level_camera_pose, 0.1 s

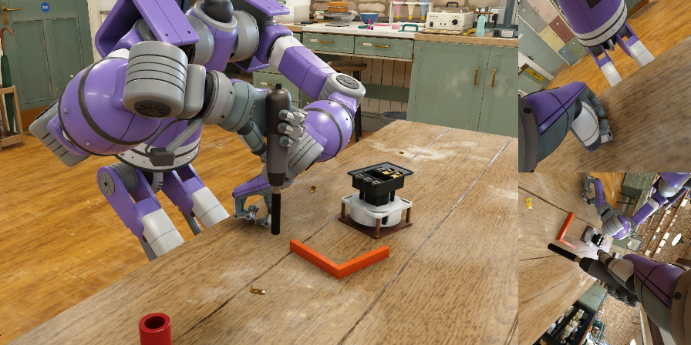R 72 212 646, 91 36 -21, 17 15 97, 0, tips 65 96 79, 21 36 80, 5 32 72, -11 30 66. L -8 498 986, -1 100 0, 85 1 -53, 1, tips 18 -35 105, 18 -58 107, 7 -44 74, -10 -40 66. Base. Camera 1254, 0 36 93, 100 0 0
R518553411591536479517515597000t500500500i500500500m500500500r500500500 L498625497499600500585501447001t500500500i500500500m500500500r500500500 B500500500

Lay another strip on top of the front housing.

R518553412591536479517515597000t499500501i500500498m500501497r500502497 L498625497499600500585501447000t500497499i501504498m500500498r500500498
